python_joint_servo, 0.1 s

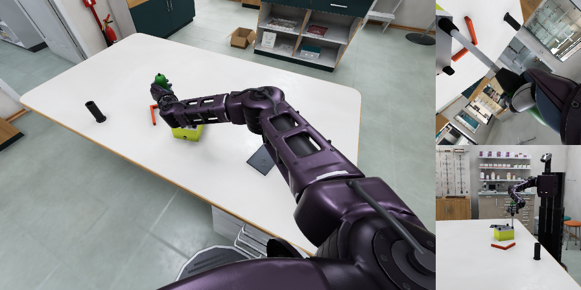R joints 78 14 -104 71 -11 -52 18, 716 -24 1001, 86 -50 -11, 49 86 -10, 0, tips 12 37 100, 17 38 104, 5 28 99, -10 38 102, -24 40 90. Torso joints 697. Base. Head -18 54. Camera 122 -24 1409, 56 -18 -81, -31 -95 0
arm.servo_j([1.357, 0.253, -1.818, 1.236, -0.195, -0.903, 0.314])
arm.gripper.move(0.000)
arm.move_thumb(0.012, 0.037, 0.100)
arm.move_index(0.017, 0.038, 0.104)
arm.move_middle(0.005, 0.028, 0.099)
arm.move_ring(-0.010, 0.038, 0.102)
arm.move_little(-0.024, 0.040, 0.090)
torso.move(0.697)
base.move(0.000, 0.000, 0.000)
head.move(-0.316, 0.941)

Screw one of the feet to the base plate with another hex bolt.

arm.servo_j([1.358, 0.243, -1.817, 1.223, -0.187, -0.897, 0.307])
arm.move_thumb(0.018, 0.061, 0.087)
arm.move_index(0.015, 0.009, 0.082)
arm.move_middle(0.005, 0.026, 0.097)
arm.move_ring(-0.010, 0.039, 0.102)
arm.move_little(-0.025, 0.038, 0.090)
